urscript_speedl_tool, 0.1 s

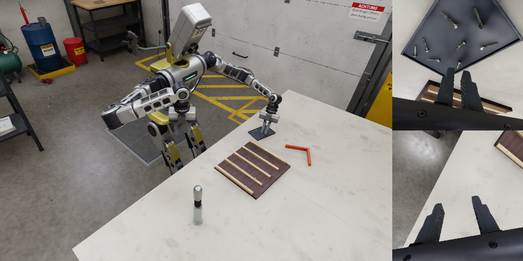R -58 703 851, 0 100 0, 100 0 -1, 44. L 421 974 1182, -26 87 -42, 86 1 -50, 12. Base. Camera 1011, 0 63 77, 100 0 0

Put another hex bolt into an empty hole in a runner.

speedl(in_tool([0.000, 0.000, 0.000, 0.00, 0.00, 0.00]), a=5) # right
rq_move(152) # right
speedl(in_tool([0.024, -0.001, 0.037, 0.00, 0.00, 0.00]), a=5) # left
rq_move(227) # left
set_base([0.000, 0.000, 0.00])
